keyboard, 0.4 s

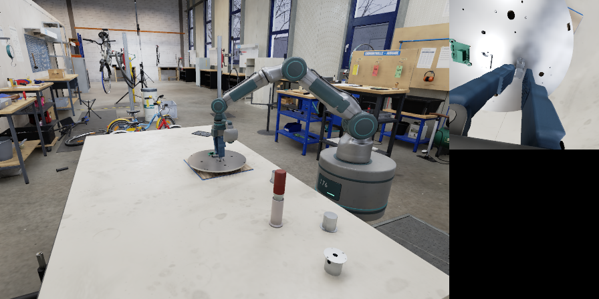R -13 455 1215, 4 100 -8, 46 -9 -88, 19. Base. Camera 530, 0 33 94, 100 -1 0

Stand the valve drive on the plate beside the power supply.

> r28 w1
